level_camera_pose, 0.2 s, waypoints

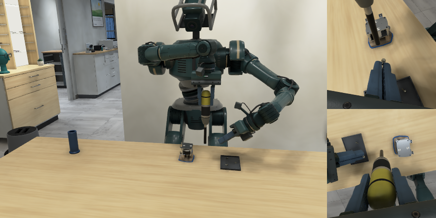R 159 276 1022, 0 100 0, -98 0 19, 35. L 223 432 1000, -73 62 28, 56 32 76, 2. Base. Camera 530, -1 28 96, 100 3 0
R540569505500600500402500519035 L556608500427562528556532576002 B500500500

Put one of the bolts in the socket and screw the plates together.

R540569505500600500402500519000 L555610500419550531547524585003
